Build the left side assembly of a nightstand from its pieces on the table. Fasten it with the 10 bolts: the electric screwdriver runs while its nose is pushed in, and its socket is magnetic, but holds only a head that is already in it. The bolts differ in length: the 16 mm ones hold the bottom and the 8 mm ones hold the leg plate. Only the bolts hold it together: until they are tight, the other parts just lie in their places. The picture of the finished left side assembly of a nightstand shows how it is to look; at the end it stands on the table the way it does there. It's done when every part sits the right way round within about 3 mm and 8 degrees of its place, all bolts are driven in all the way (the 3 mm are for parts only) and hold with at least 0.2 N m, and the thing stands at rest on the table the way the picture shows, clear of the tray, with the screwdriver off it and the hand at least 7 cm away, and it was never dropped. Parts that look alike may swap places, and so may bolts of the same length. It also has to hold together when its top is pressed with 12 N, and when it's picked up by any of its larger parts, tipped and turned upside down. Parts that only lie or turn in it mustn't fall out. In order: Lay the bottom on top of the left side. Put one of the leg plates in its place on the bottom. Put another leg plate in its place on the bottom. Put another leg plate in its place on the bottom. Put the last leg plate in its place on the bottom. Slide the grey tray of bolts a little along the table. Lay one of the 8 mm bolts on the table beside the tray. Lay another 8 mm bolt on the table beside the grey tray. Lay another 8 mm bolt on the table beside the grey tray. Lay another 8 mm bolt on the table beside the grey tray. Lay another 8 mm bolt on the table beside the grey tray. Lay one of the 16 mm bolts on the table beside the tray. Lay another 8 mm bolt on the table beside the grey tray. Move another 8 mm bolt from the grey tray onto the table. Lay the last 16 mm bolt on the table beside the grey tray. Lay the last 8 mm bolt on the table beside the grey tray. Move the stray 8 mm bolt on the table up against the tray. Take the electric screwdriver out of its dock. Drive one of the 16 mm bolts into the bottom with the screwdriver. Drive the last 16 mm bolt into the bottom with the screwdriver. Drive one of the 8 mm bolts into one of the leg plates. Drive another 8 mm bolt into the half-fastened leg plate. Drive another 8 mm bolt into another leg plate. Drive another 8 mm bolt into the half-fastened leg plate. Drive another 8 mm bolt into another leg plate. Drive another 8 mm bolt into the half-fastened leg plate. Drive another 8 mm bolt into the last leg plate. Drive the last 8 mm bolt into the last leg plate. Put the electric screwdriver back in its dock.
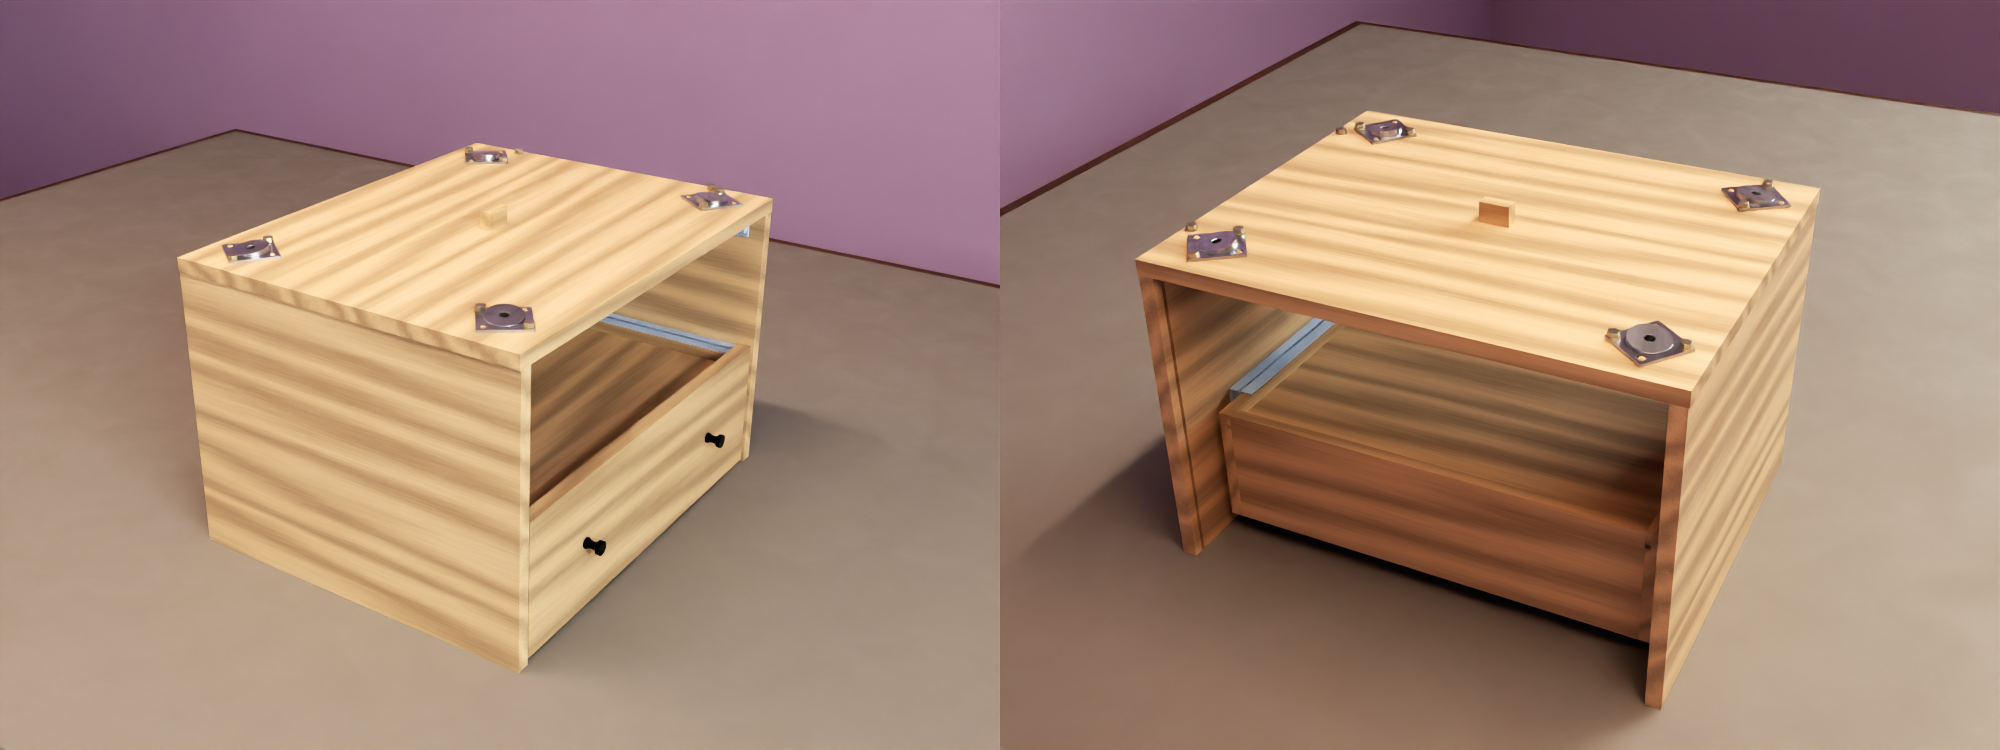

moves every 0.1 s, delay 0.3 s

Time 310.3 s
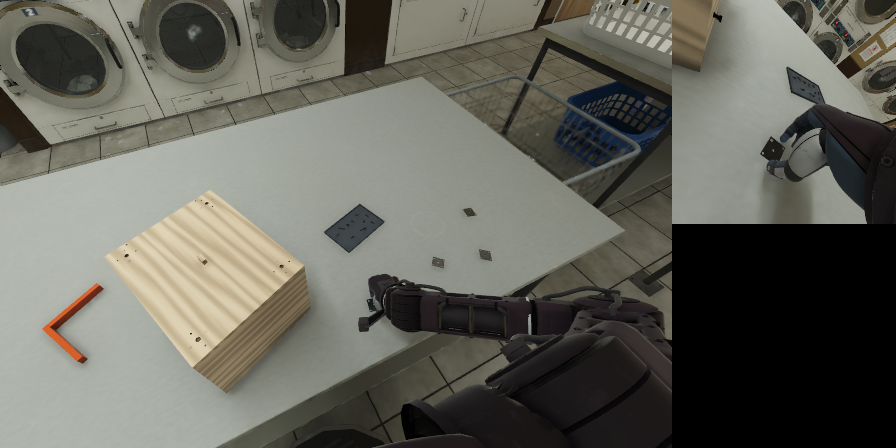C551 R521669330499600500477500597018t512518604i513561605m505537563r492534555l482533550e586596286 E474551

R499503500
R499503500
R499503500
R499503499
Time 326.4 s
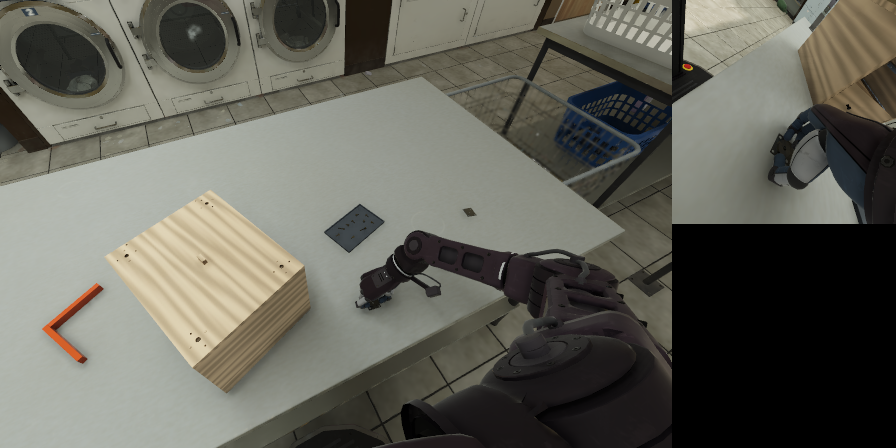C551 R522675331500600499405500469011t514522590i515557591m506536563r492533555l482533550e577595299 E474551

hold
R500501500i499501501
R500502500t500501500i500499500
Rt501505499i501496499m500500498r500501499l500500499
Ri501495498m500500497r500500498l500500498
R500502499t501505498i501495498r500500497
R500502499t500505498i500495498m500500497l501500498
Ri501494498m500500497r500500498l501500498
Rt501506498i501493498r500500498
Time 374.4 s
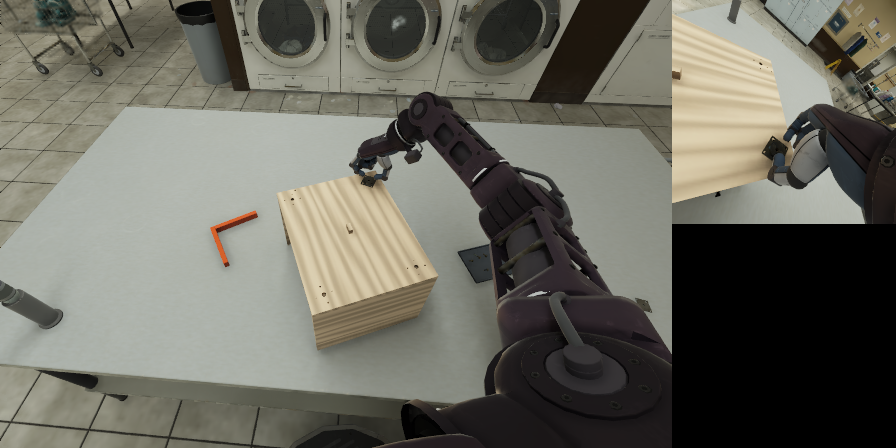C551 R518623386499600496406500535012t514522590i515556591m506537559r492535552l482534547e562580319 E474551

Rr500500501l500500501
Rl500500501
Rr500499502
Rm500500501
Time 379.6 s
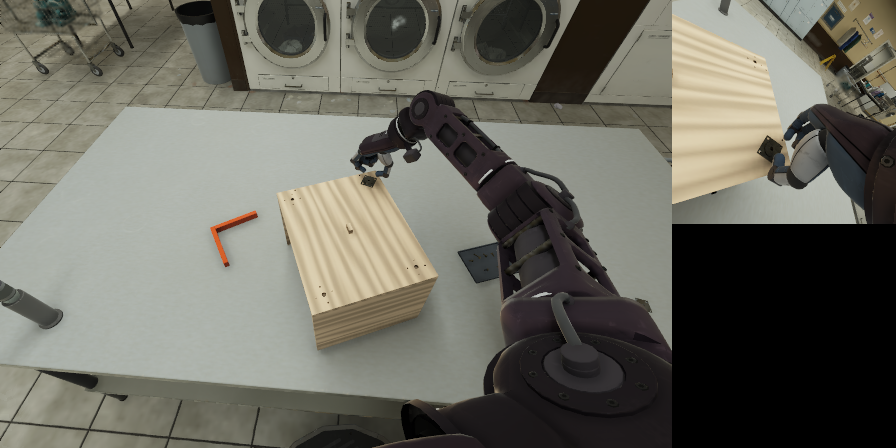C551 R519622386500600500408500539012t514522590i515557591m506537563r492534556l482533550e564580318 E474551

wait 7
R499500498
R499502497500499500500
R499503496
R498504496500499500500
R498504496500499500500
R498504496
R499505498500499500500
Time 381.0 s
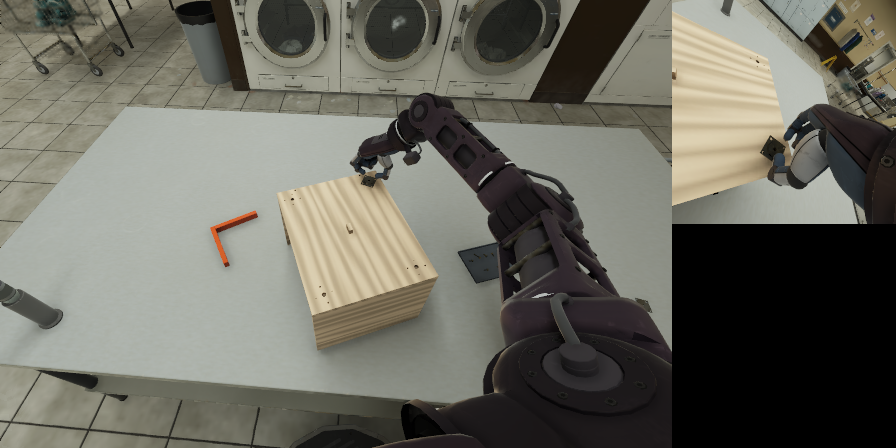C551 R518623385500600499408500538012t514522590i515557591m506537563r492534556l482533550e565580317 E474551

R499505499
R499503499
R499502498
R500502498
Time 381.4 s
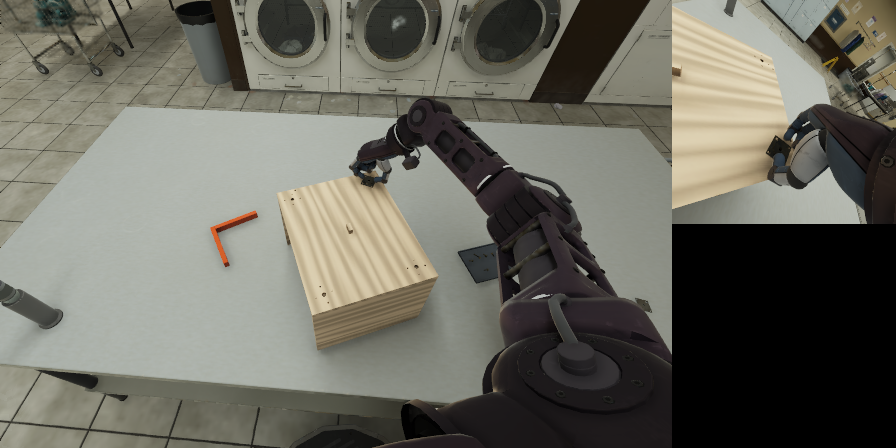C551 R518625384500600499407500537012t514522590i515557591m506537563r492534556l482533550e564581317 E474551

hold
R499501499
R499501499
R499502499
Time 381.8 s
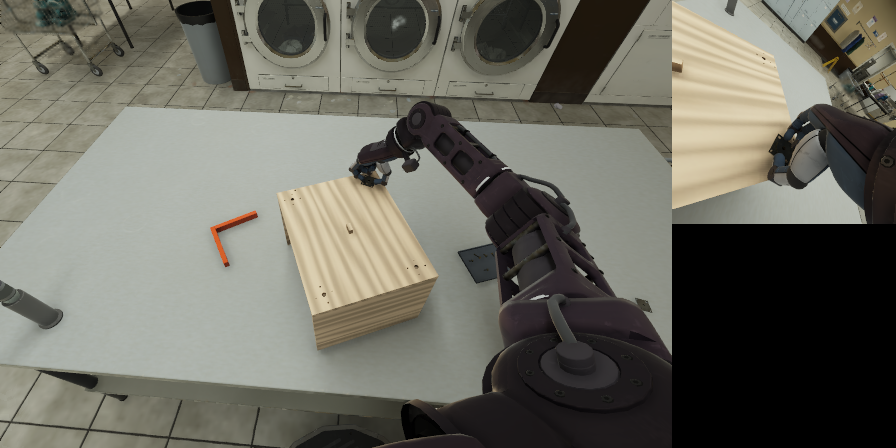C551 R518626384500600499407500537012t514522590i515557591m506537563r492534556l482533550e564582317 E474551

R499503499
R499499499
Ri499500501
hold
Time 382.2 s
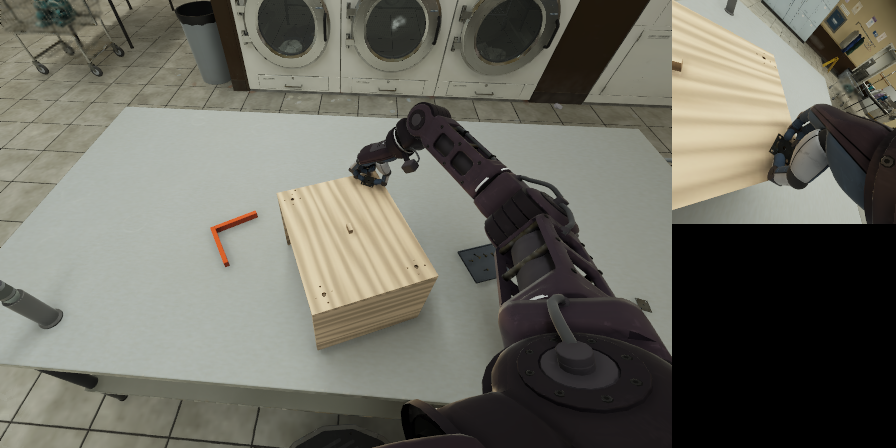C551 R518627384500600500407500537012t514522590i515557591m506537563r492534556l482533550e564582317 E474551

hold
R500500499
hold
hold
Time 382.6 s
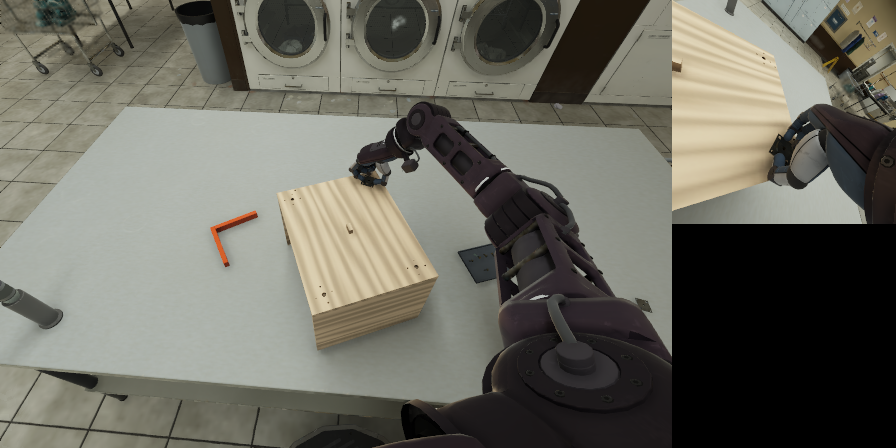C551 R518627384500600499407500537012t514522590i514556591m506537563r492534556l482533550e564582317 E474551

Ri500501501
hold
R499501499
R499502499t500502500i500498500
Rt500506498i501494498m500500498r500500498l501500499
R500503499t501510497i502491496m500500497l501500498
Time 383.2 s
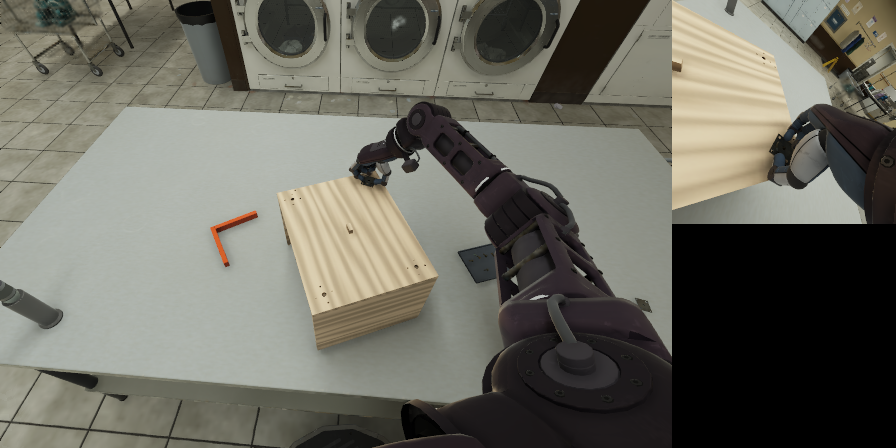C551 R518627384500600499407500537012t514522590i514557592m506537563r492534556l482533550e564582317 E474551

Rr500500497
Rt501509497i501491497m500500497l501500498
Rr500500498l500500498
R500503498m500500497r500500498l500500498
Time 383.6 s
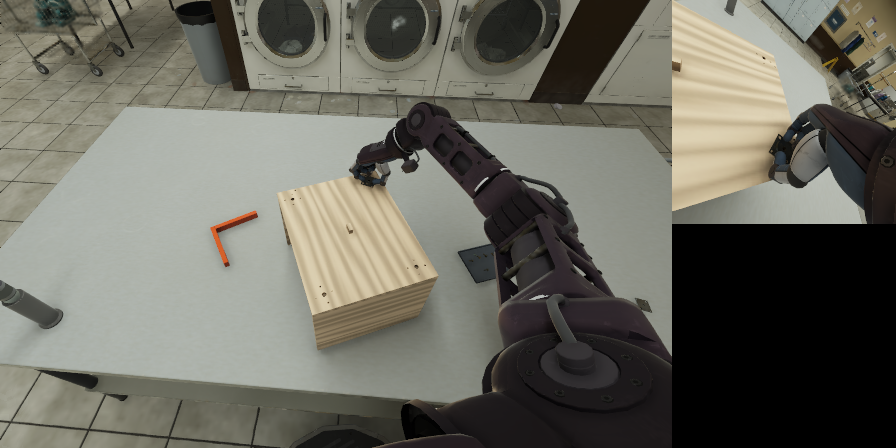C551 R518627384500600500407500537008t515524590i515555591m506537561r492534554l482533549e564582317 E474551

Rr500500498l500500498
Rm500500497r500500498
Rr500500498l500501498
Rm500500498r500500498
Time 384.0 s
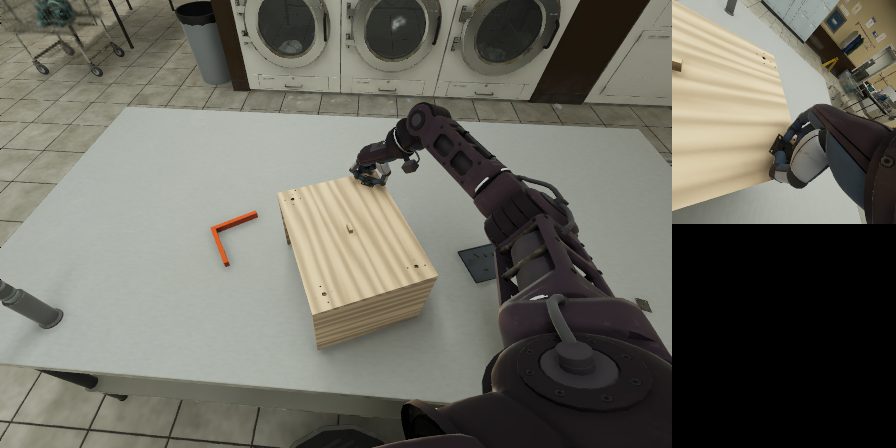C551 R518627384500600500407500537008t515525590i515555591m506537557r492534551l482533546e564582317 E474551

Rm500500498r500501498
Rm500501498l500501499
hold
Rr500501499
R500503499
hold
Rr499501499
Rl500501500
hold
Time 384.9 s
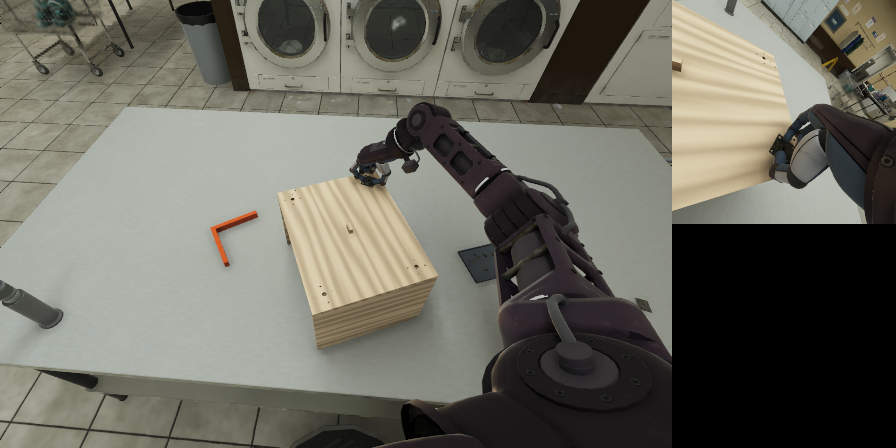C551 R518627384500600500407500537008t515525590i515555591m506538553r491536547l482535543e564582317 E474551

hold
Re491513497
hold
R499500498
R499496499t500504499i501496499m500500501r500500501l500499500
R499492499t500503499i501497499m500499502r501499502l500499501
R500490499m500499503r501499503l500499502
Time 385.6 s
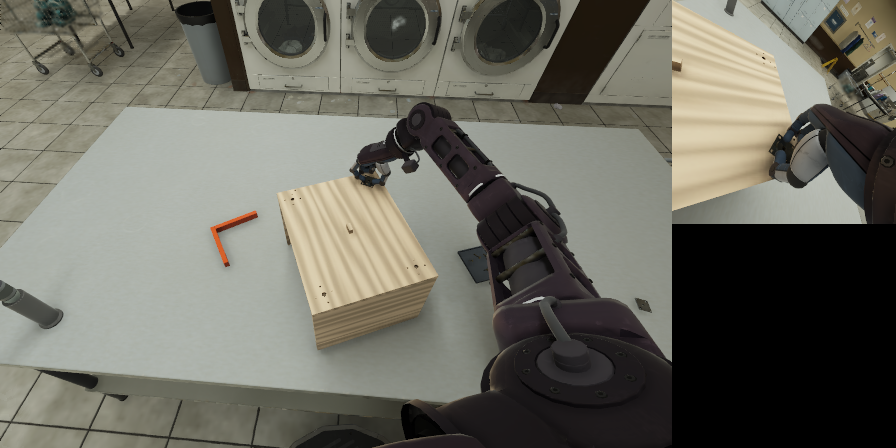C551 R518627384500600500407500537007t515526590i515553591m506538553r491536547l482536543e562585316 E474551

R500492498i500497499m500499503r500499503l500499502e504495501
Rl500499502
R499499499m500500502
Rr500500501
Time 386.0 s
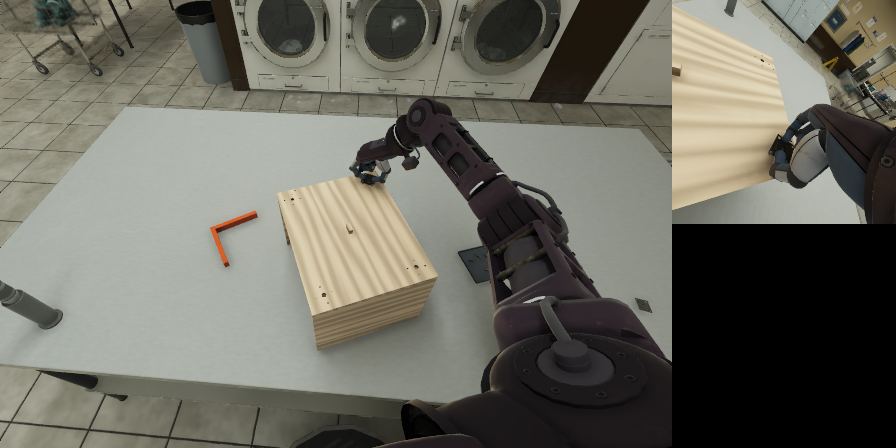C551 R518625384500600499407501537006t515526590i515553591m506537555r492535549l482535544e562584316 E474551

hold
hold
hold
hold
hold
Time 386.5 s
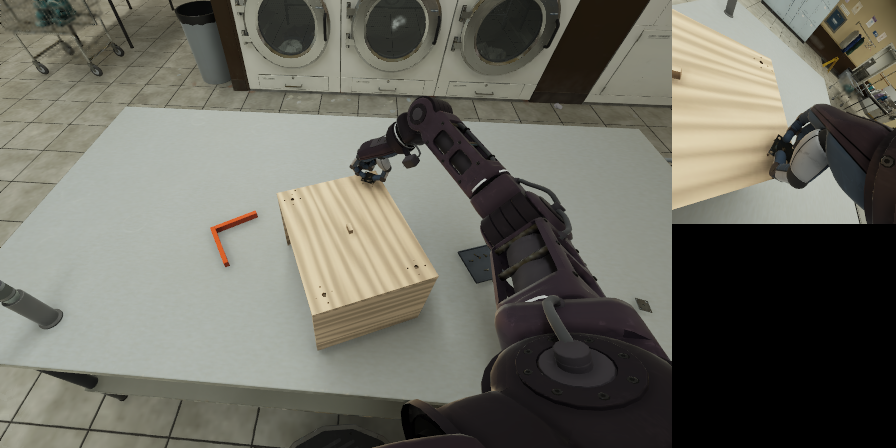C551 R518624384500600499407500537006t515526590i515553591m506537558r491535551l482534546e563583317 E474551

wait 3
Re504494501
Re508488503
Re509485503
Re508485503
Re507485503
Re506485503
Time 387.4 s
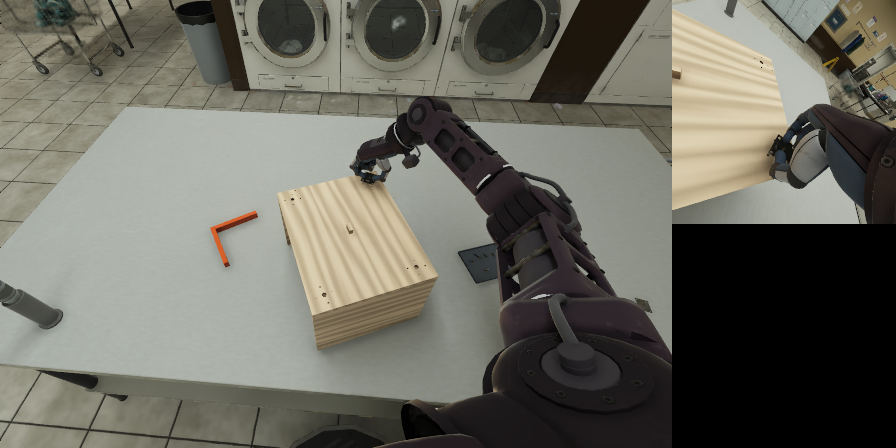C551 R518624384500600499407501537006t515526590i515553591m506537558r491535551l482534546e564581317 E474551

hold
hold
hold
hold
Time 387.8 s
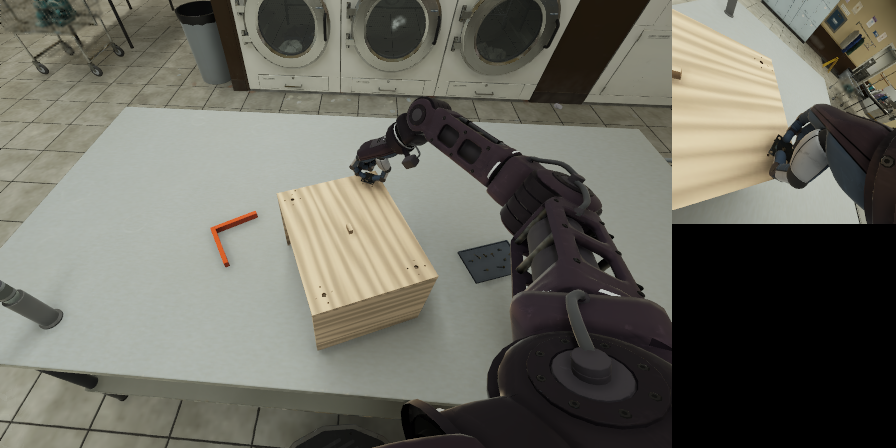C551 R518624384500600499407501537006t515526590i515553591m506537558r491535551l482534546e567575318 E474551

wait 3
R500499500
R503496508500497500500
R505494515500495500500
R503495511500496500500
hold
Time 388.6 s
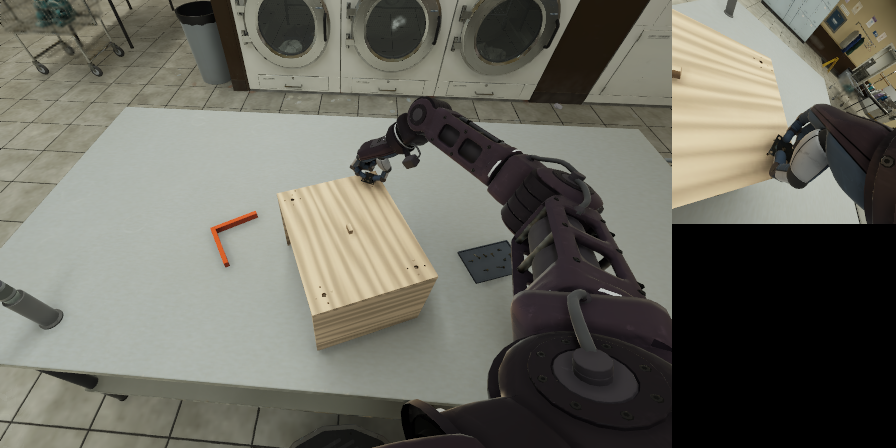C551 R518624385500600499407500537006t515526590i515553591m506537558r491535551l482534546e567574319 E474551

R500499499
hold
hold
hold
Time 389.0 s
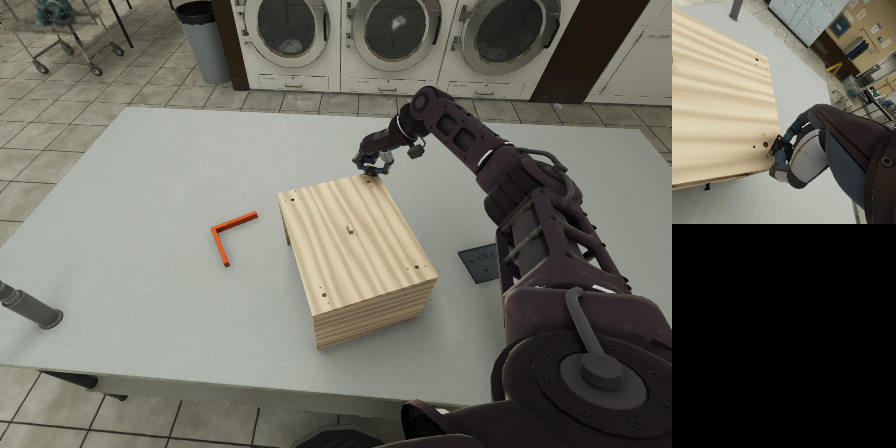C551 R519623388500600499405500532006t515526590i515553591m506537558r491535551l482534546e562573321 E474551

hold
hold
hold
Ri500498499
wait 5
R499499498
R498500494500499500500
R497501490500498500500
R496502489500498500500e509500496
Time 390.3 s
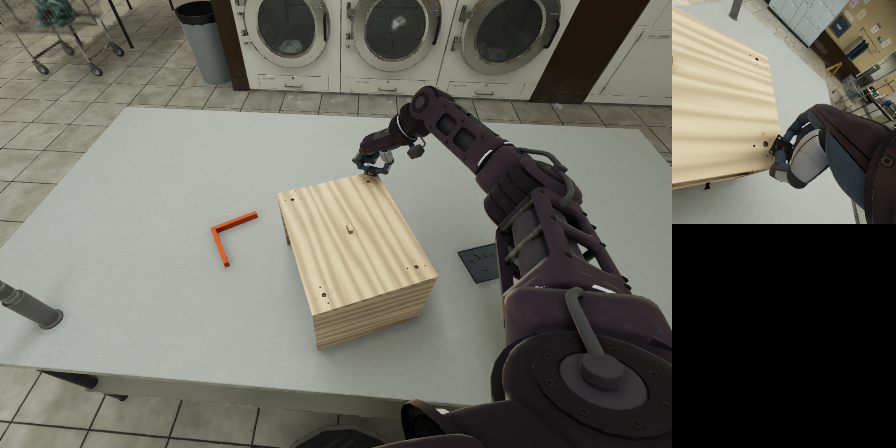C551 R519623389500600499405500532006t515526590i515553591m506537558r491535551l482534546e562573322 E474551

R496503491500498501500
R497503494
R498504497
hold
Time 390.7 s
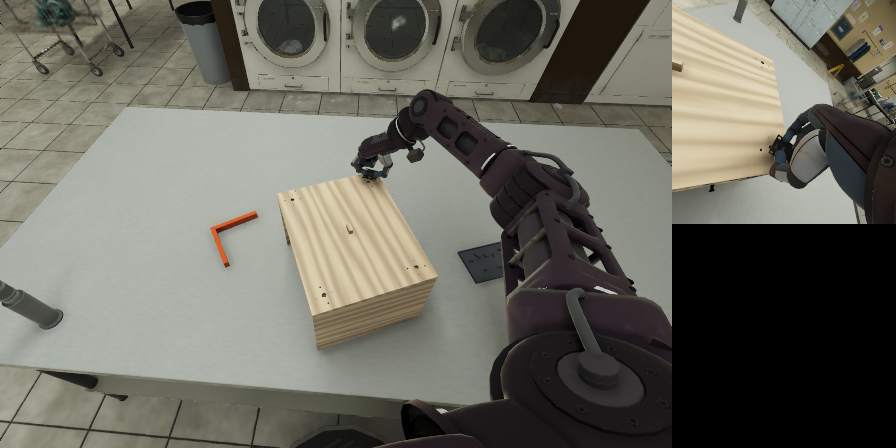C551 R518623386500600499405501530006t515526590i515553591m506537558r491535551l482534546e564573320 E474551

hold
hold
hold
Rt500503498
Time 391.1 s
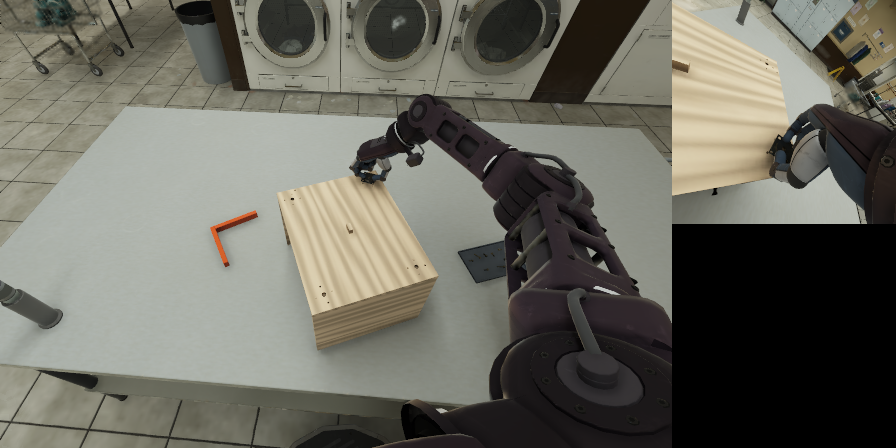C551 R518625385499600499404500529006t515526590i515553591m506537558r491535551l482534546e565574320 E474551

hold
hold
R500500498
R500501498501500499500m500500499r500500499
hold
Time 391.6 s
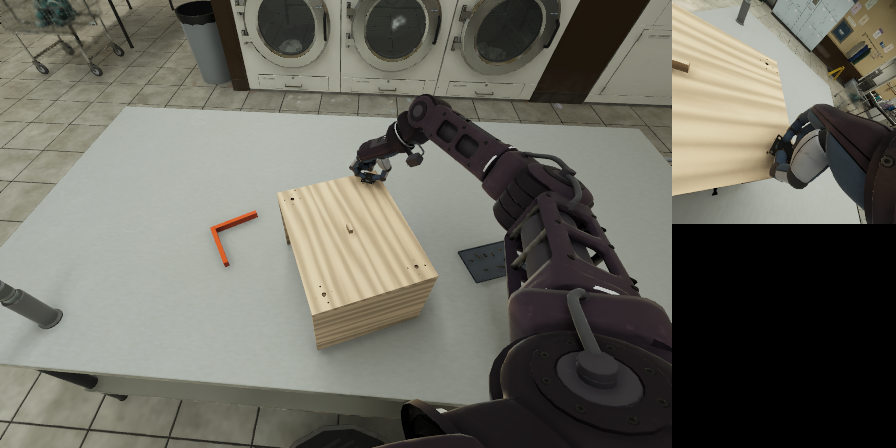C551 R518625385499600499404500529006t514526590i515554591m506537558r491535551l482534546e565574320 E474551

R499501498m500500498r500500498l500501499
R499501498
R499501498t500502499
R499501499i500498500
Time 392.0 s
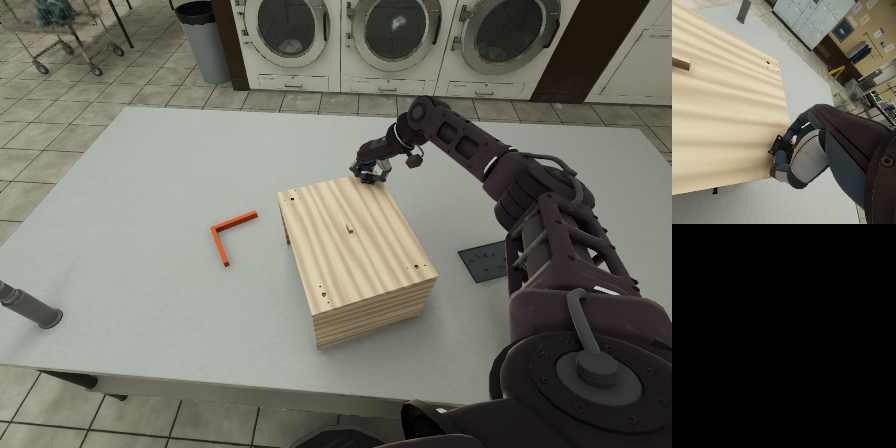C551 R518625385500600500404500529006t514526589i515554591m506537557r491535550l482534546e565574320 E474551

R499501499
R499501499t501501500i500499500r500500501
R499501498m500500501
R499502498
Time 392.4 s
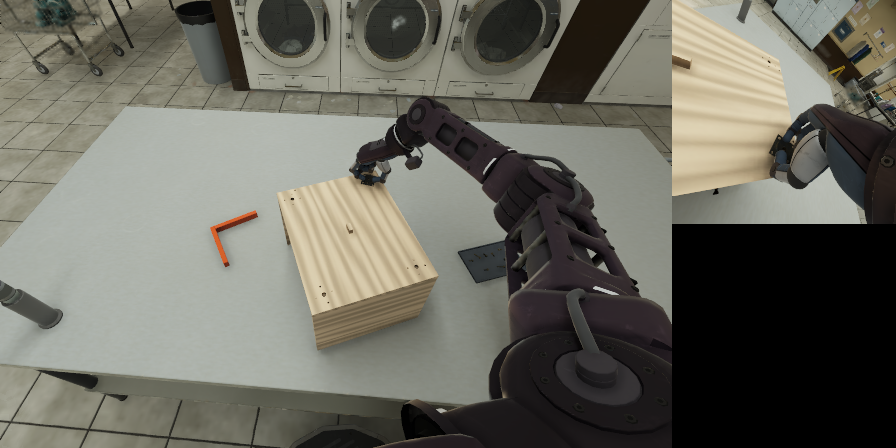C551 R518626384500600500404500529006t514526590i515554591m506537556r491535549l482534545e565574320 E474551

R499499499l501499501
hold
hold
Rt500503499i500498499
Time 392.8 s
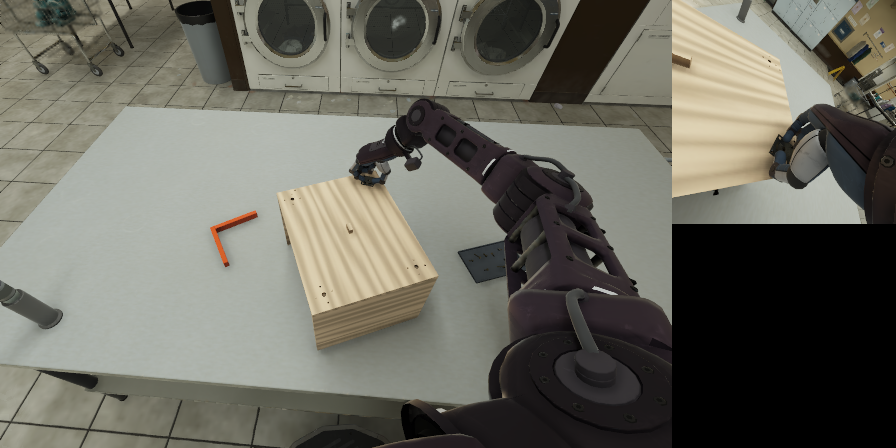C551 R517627384500600500404500529007t515525590i515554591m506537556r491535550l482534545e565575320 E474551

hold
hold
hold
hold
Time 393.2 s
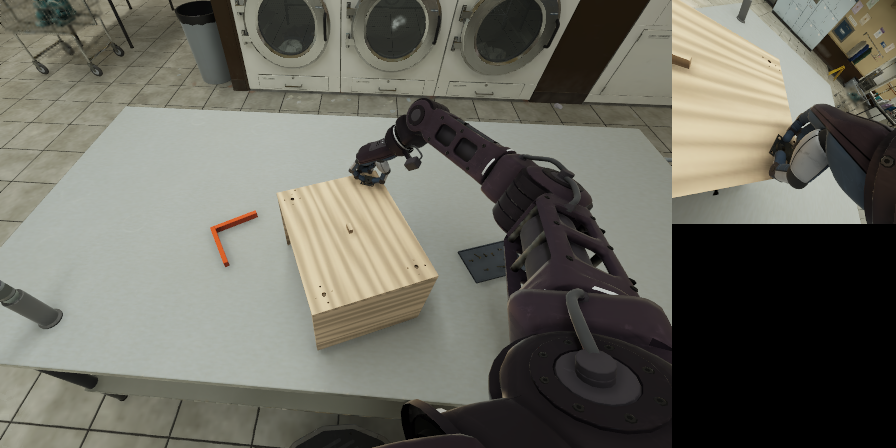C551 R517626384500600500404500529007t515525590i515554591m506537556r491535550l483534546e565575320 E474551

hold
hold
Rm500500501
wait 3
R500500499500501500500
R500500499500502500500r500500501
R500500500
hold
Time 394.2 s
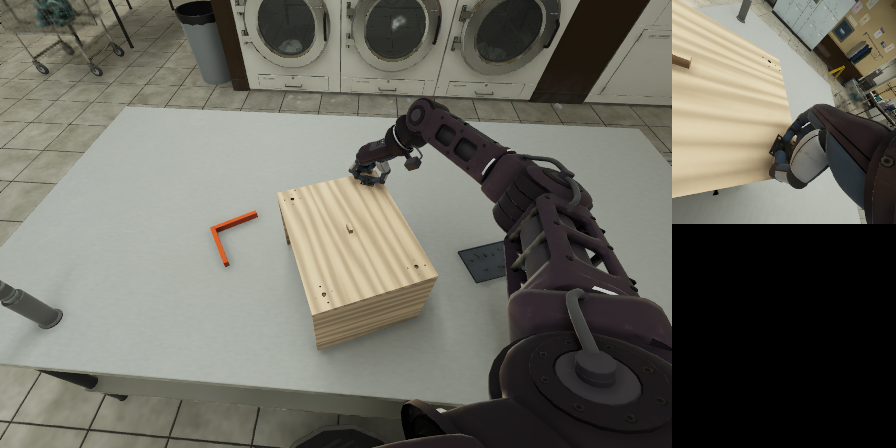C551 R517626384500600500404500529007t515526590i515554591m506537557r491535550l483534546e565574320 E474551

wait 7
Rt500502500
Rt500501500i500499500
Rt500499500i500501500
R500500499t500497500i500503500
hold
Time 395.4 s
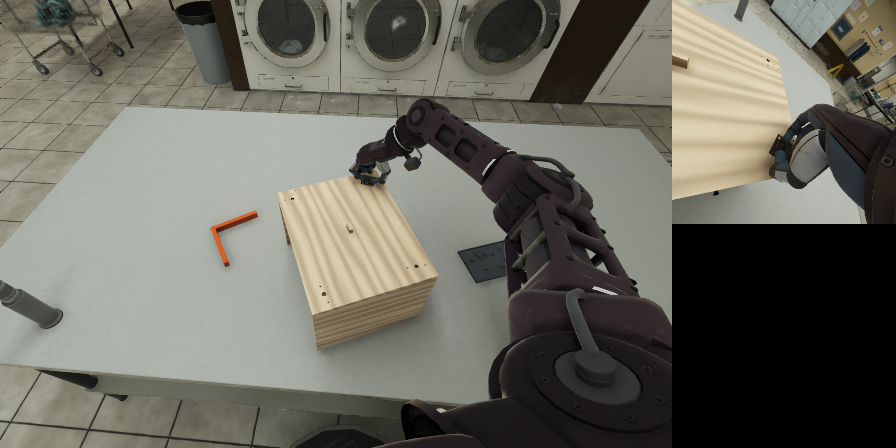C551 R518626385500600500405500531007t515526590i515554591m506537557r491535551l483534546e565575320 E474551

hold
hold
hold
hold
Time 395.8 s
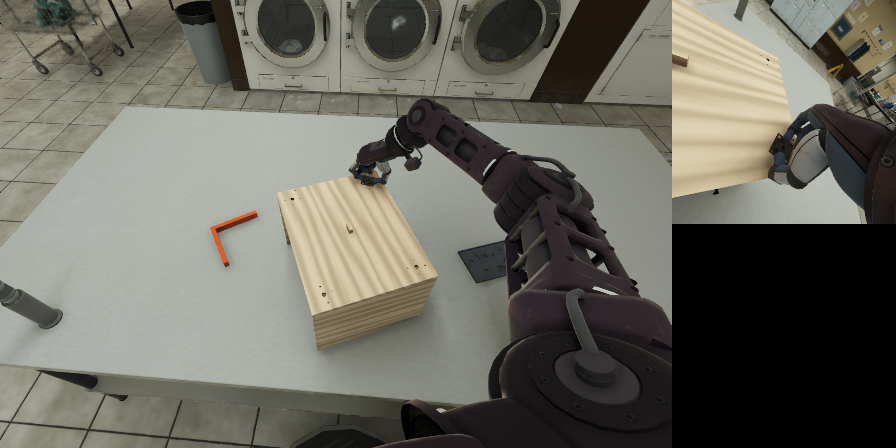C551 R518627385500600500405500531011t515523590i515556591m506537557r491535551l483534546e565575320 E474551

hold
Ri499500500
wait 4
R499498499
R499495500
R500491501m500500501r500500501l500500501
R501489503m500500503r500499503l500499502
R502489506m500500504r500499503l500499503
R503489510r500499503
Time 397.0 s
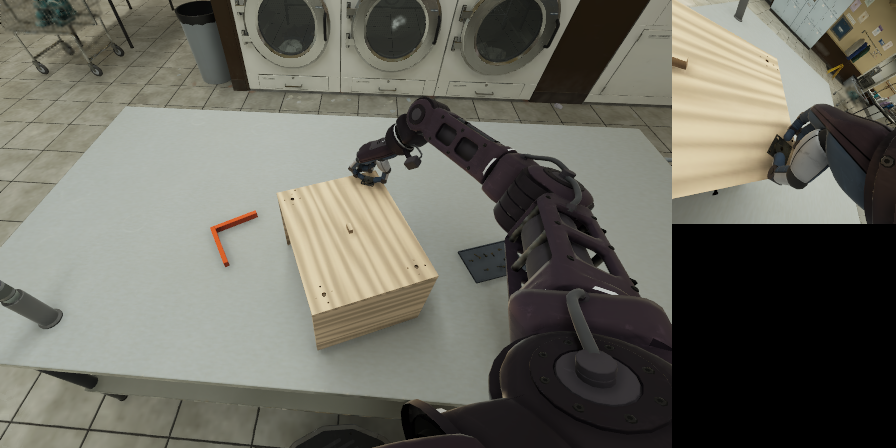C551 R518625385500600500405500531011t515523590i514556591m506537557r491535551l483534546e565574320 E474551

R502491510l500500502
R501494506m500500501r500500501
hold
hold
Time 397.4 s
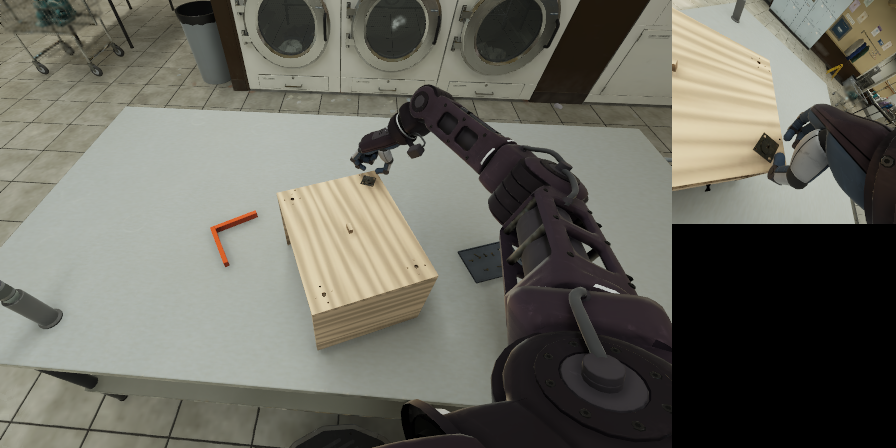C551 R519621388500600499405500531011t515523590i514556591m506537561r491533555l483532549e563572321 E474551

hold
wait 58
B498496496
B494486487
B488474476
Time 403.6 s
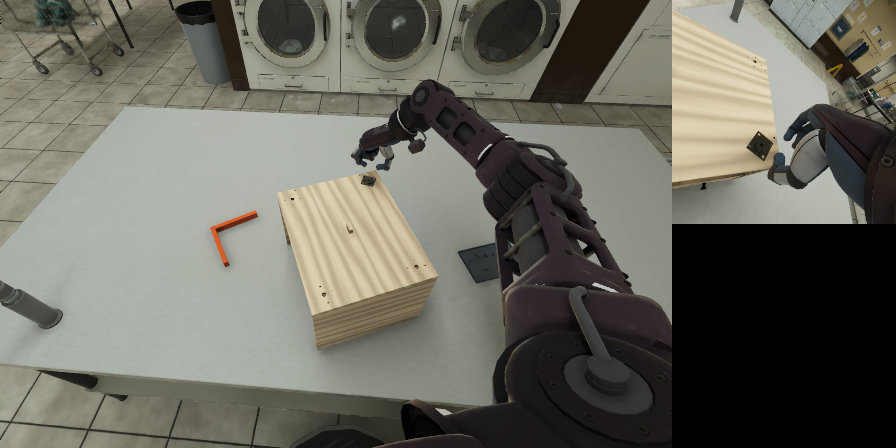C551 R519620390500600500405500531011t515523590i514556591m506537562r491534555l483533550e561572322 E474551

B483464466
B479457458
B477453454
R499499498 B477452454
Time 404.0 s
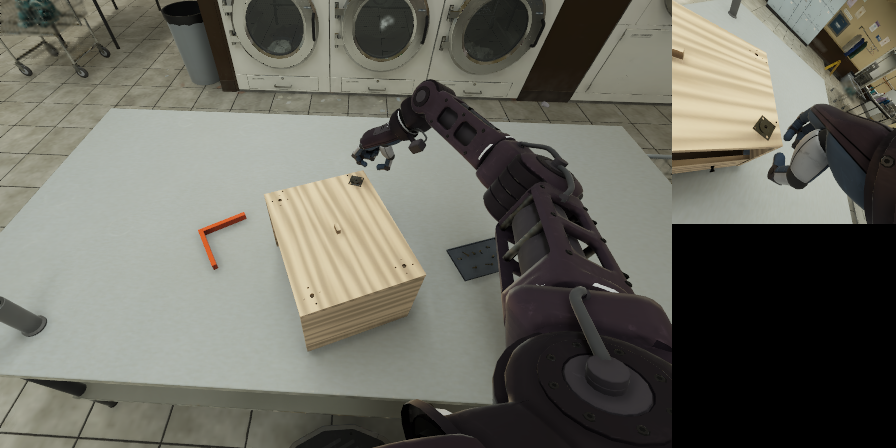C551 R520620389501600500405501531011t515523590i514556591m506537562r491534555l483533550e564571322 E474551

B479455456
B481460461
B485469470
B490480481
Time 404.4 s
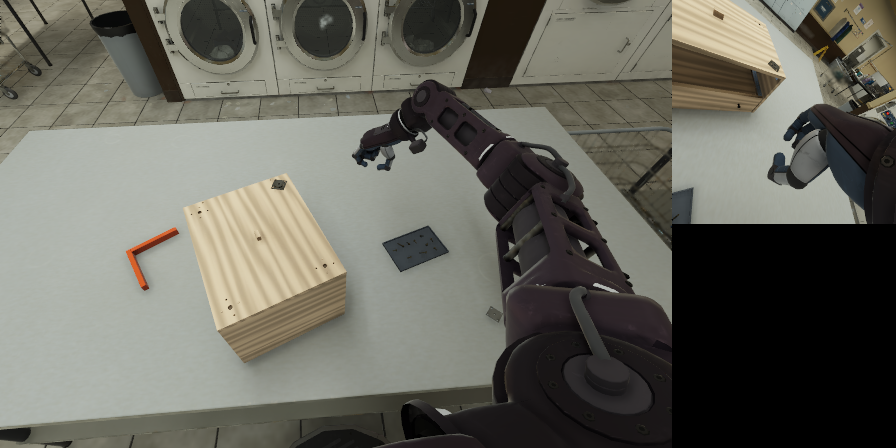C551 R519621389500600499405500531011t515523590i514556591m506537562r491534555l483533550e561572322 E474551

B496492492
hold
hold
hold
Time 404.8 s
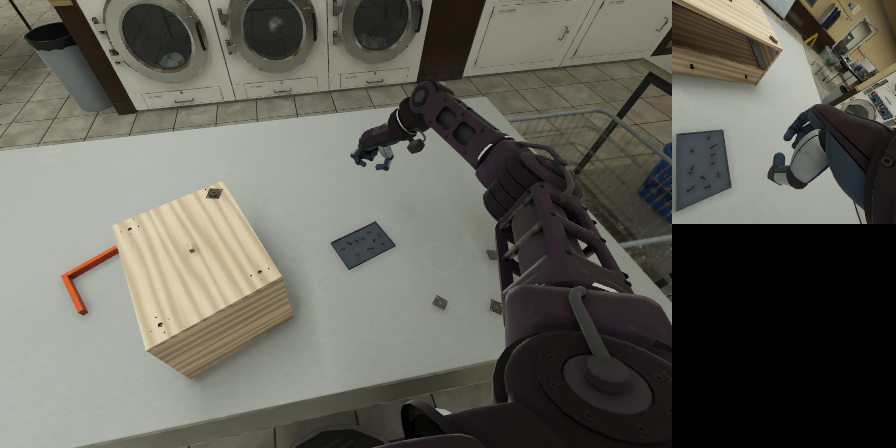C551 R518620389499600500405500531011t515523590i514556591m506537562r491534555l483533550e559572322 E474551

hold
hold
hold
hold
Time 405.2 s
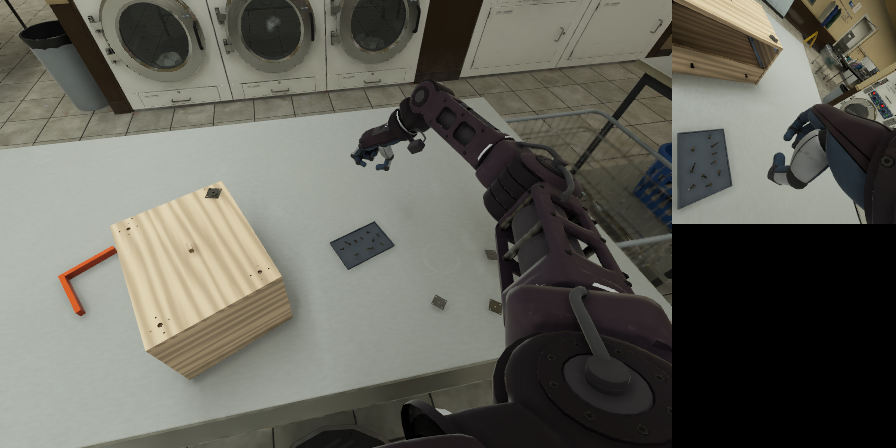C551 R519620389500600500405500531011t515523590i514556591m506537562r491534555l483533550e562572322 E474551

hold
hold
hold
hold
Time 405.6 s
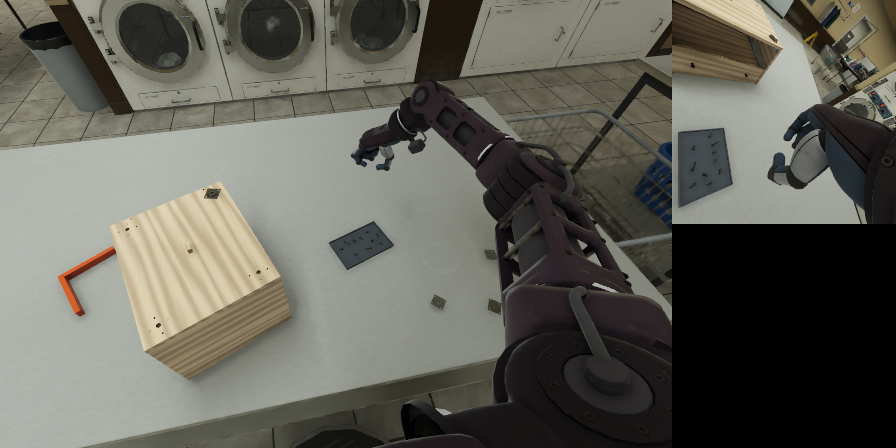C551 R519620390500600500405500531011t515523590i514556591m506537562r491534555l483533550e561572322 E474551

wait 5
R504504492t500499500i500501500
R514513479500498500500
R522520469500497500500t500498500i500501500
R525523466500497500500
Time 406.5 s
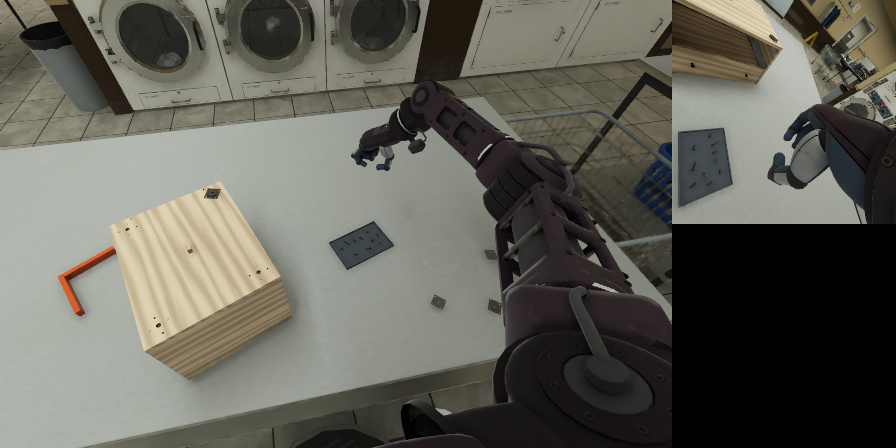C551 R519621389500600500405500531011t515523590i514556591m506537562r491534555l483533550e561572322 E474551

R524523466500498500500i500501500
R522524467500497500500
R522524467500497500500t500499500i500501500
R523524466499497500500
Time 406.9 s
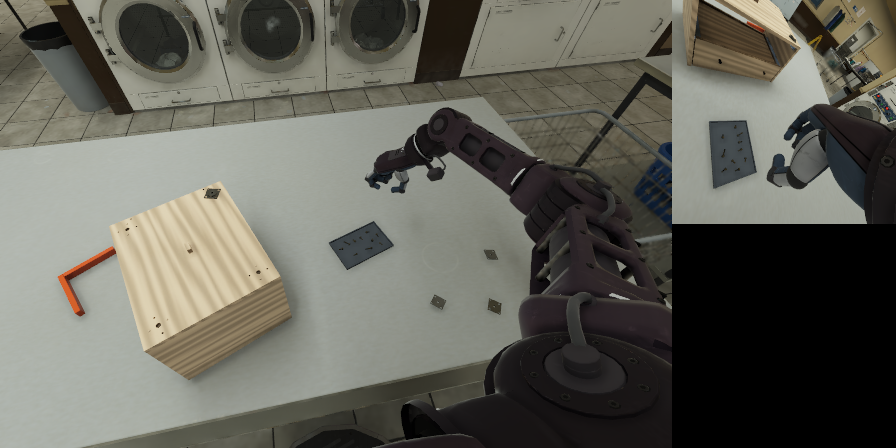C551 R528629378500600500404500528013t515521590i514557591m506537562r491534555l483533550e574574315 E474551

R524523466499497500500t499499500
R524523466500497501500
R524522467500497500500i500501500e518490483
R524523466
